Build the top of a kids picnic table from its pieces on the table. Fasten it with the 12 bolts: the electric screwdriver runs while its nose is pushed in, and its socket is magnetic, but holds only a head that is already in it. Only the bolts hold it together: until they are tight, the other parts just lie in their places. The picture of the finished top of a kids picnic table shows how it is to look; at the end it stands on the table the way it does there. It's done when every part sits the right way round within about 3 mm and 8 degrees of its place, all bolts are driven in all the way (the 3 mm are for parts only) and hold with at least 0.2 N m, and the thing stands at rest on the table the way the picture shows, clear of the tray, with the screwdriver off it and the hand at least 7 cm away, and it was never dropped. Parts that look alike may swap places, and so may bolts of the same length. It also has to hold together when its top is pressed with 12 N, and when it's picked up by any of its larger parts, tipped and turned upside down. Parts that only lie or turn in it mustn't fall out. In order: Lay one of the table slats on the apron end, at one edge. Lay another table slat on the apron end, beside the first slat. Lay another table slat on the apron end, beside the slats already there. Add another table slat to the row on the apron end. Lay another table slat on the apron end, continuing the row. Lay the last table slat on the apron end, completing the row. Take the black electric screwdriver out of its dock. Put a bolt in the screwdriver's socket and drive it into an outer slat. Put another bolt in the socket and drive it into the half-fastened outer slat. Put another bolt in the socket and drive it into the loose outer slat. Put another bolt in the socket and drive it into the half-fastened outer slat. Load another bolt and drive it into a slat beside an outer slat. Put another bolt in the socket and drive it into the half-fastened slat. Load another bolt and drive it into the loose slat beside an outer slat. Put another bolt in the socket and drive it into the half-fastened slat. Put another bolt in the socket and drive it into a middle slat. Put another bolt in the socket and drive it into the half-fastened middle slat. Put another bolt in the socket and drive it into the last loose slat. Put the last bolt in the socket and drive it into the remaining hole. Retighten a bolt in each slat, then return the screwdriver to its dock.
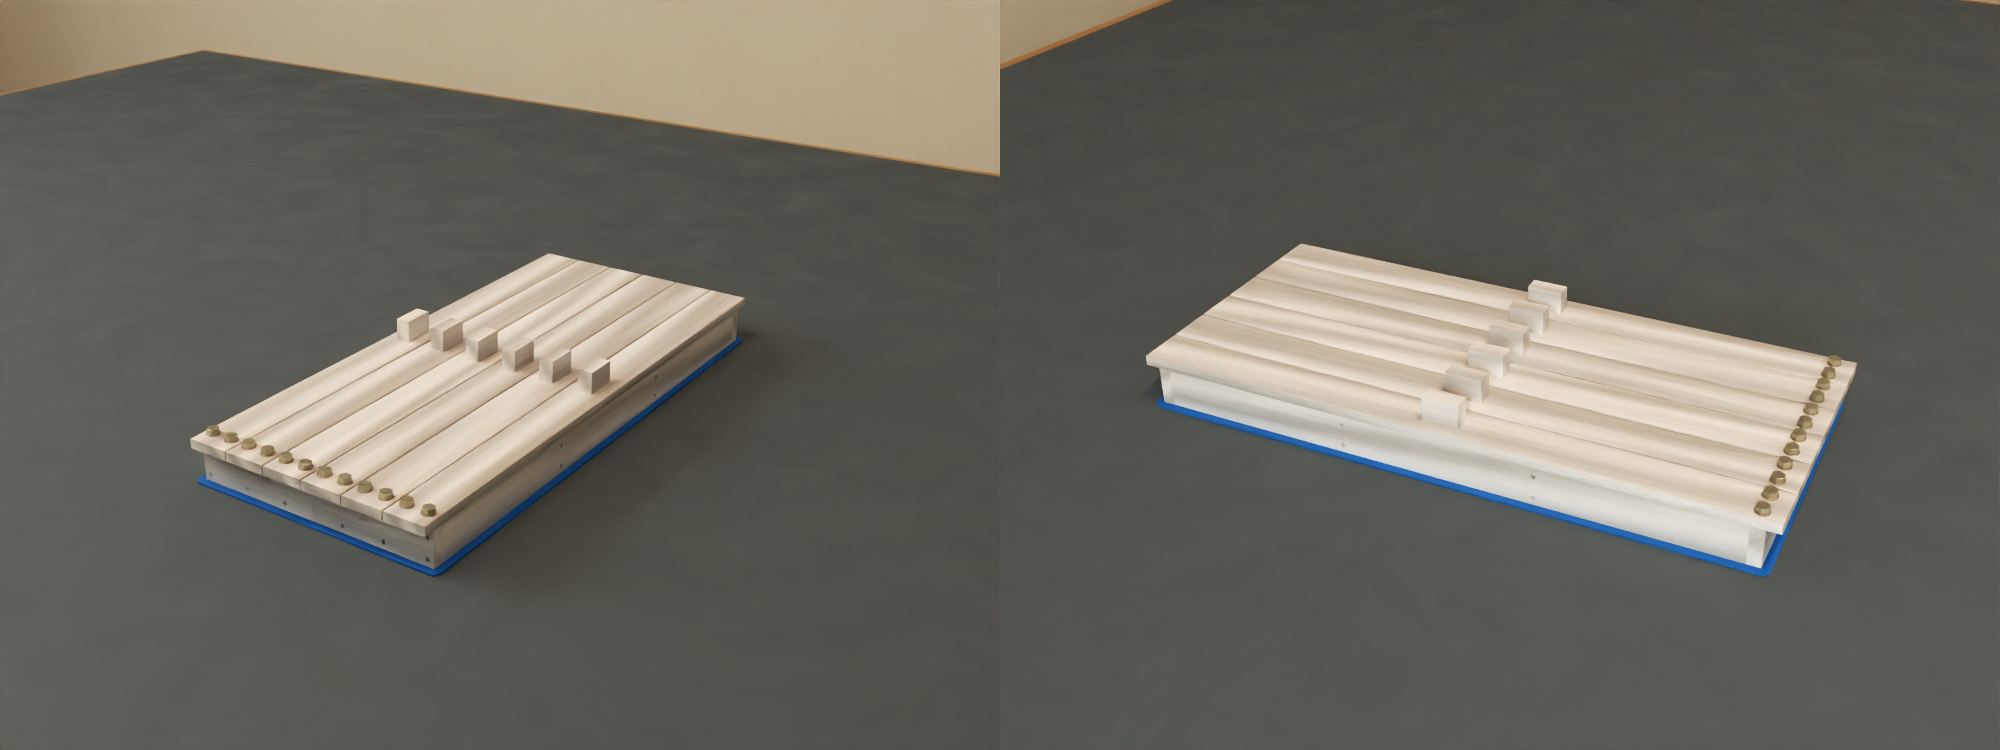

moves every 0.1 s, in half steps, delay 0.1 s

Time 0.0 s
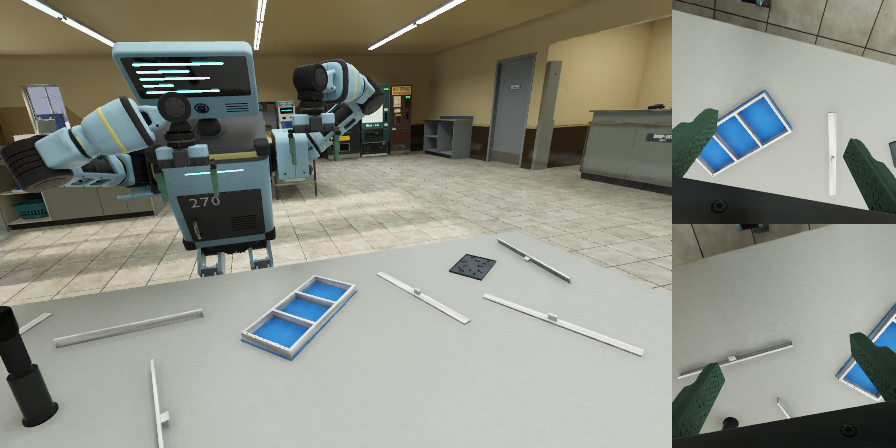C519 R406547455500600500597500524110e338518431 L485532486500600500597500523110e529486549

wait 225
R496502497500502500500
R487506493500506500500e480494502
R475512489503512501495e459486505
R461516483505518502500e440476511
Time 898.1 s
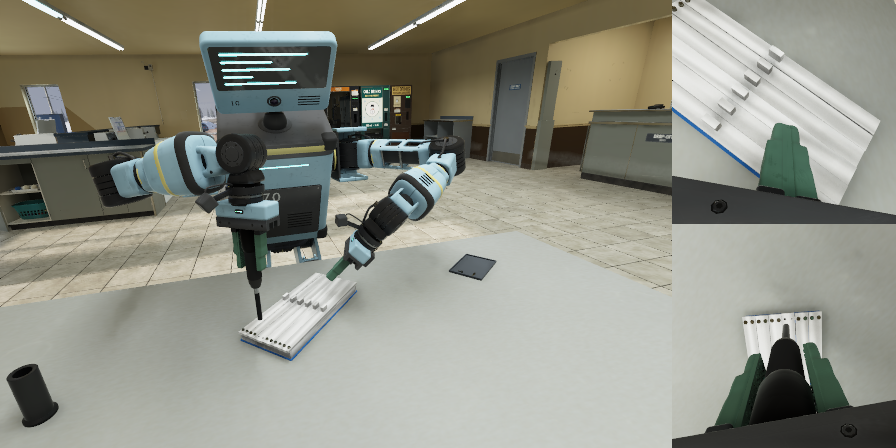C519 R455568396497600492407500537034e385528424 L492598438433574503506501600000e580531488

L533502502501464493500
L535502501501464493500
L536502503501464493500
L535504505502464495514e517490534
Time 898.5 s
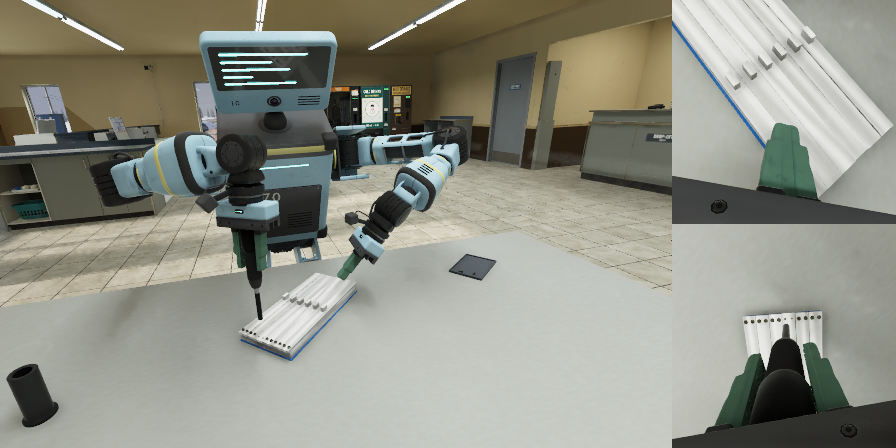C519 R455568396497600493407500537034e385528424 L500599438439578485478501597000e584524495

Re500500500 L537504504503462494506e522510538
L537504504503462494500e522518538
Re499490503 L536498503503462494500
L536508507506462494500e514508529
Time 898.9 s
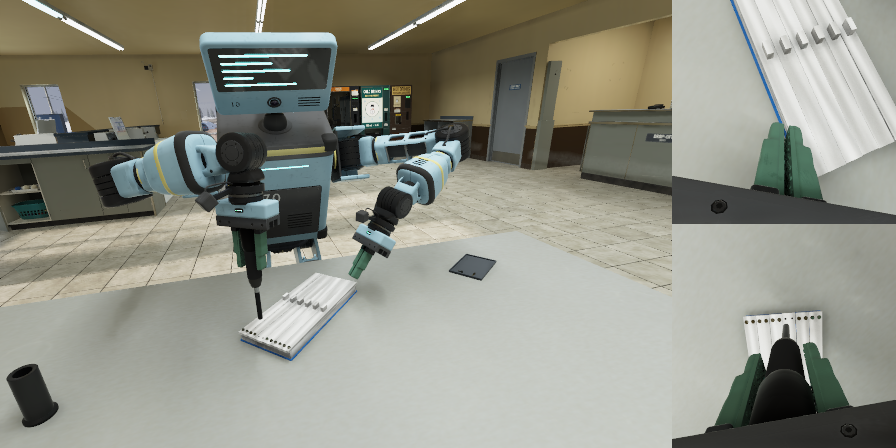C519 R456567396498600492407501537034e385528424 L507599439448580470452502588002e588524503

Re499492503 L535498501503464494500
L539508508506462494500e513518527
Re499490503 L538496502504462495500
L538508511507462496505e509516520
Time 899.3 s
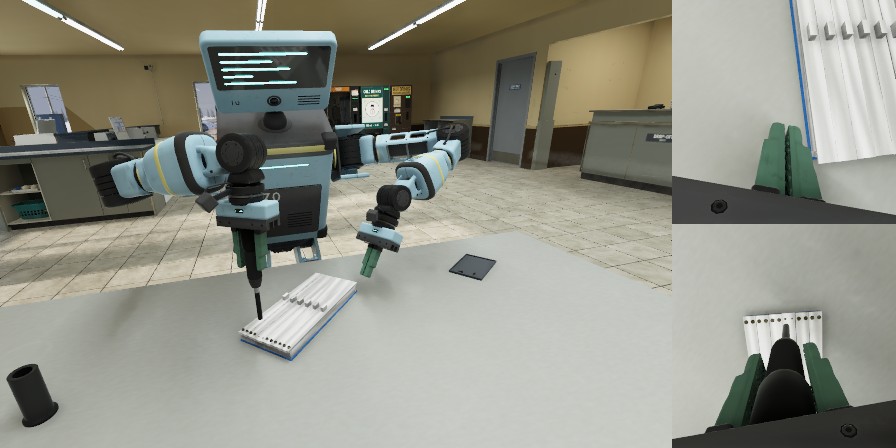C519 R455567396498600492407501537034e385528424 L515599440462583460430502571002e591524509

Re498492501 L535500505504464495500
L538508511507462496500
L538498506505462497500
L538508511507464496500
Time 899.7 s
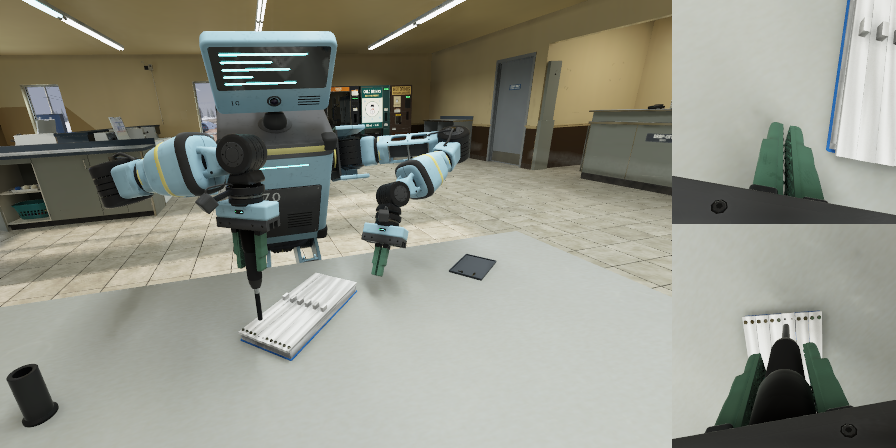C519 R455568396497600492407500537034e385528424 L523600441476586455413501549004e592526513

L537504509507464496500
L537502509508462498500
R500498500 L537502509508462498500
L535502510506464499500
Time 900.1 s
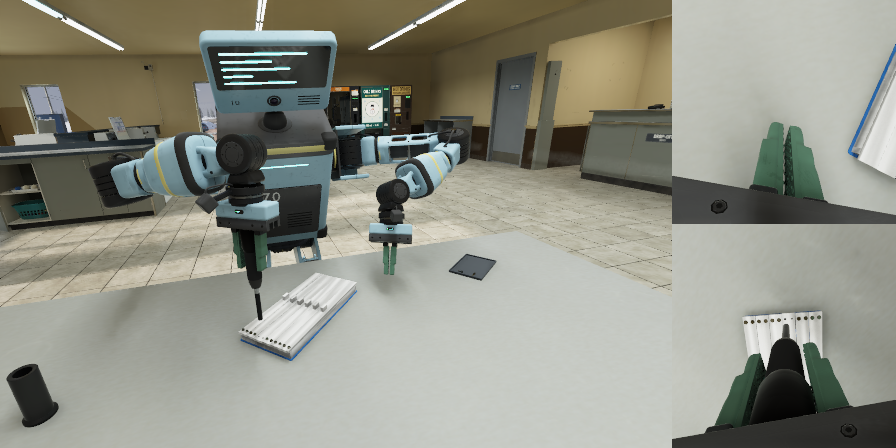C519 R455568396497600493407500537034e385528424 L532601443491589455403501523004e593528515

L535502510506464499500
L536502512506462499500
L536502512507462501500e501496502
L535502510507464501504
